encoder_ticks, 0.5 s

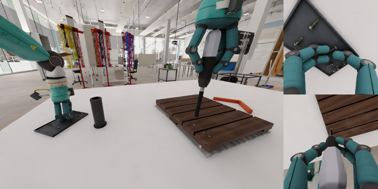R joints 111 74 -74 117 -76 90 -22, 438 -194 224, 1 -1 -100, 0 -100 1, 19, tips 0 -18 145, 12 18 146, -12 18 146. L joints 113 56 -124 77 -63 50 53, 571 284 3, 0 0 -100, 93 36 0, 6, tips 0 12 129, 12 -11 130, -12 -10 130. Torso joints 426. Base. Head -4 20. Camera 195 -7 241, 94 -7 -34, -8 -100 0
3312,2895,1204,3377,1182,3071,1793,19,0,-18,145,12,18,146,-12,18,146,3337,2688,634,2929,1326,2615,2649,6,0,12,129,12,-11,130,-12,-10,130,426,0,0,2048,1999,2275

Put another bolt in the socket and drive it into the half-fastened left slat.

3312,2894,1204,3376,1182,3071,1793,4,0,11,130,12,-5,136,-12,-5,136,3335,2686,633,2929,1325,2613,2650,0,0,7,129,12,-6,130,-12,-6,131,426,0,0,2048,2000,2275
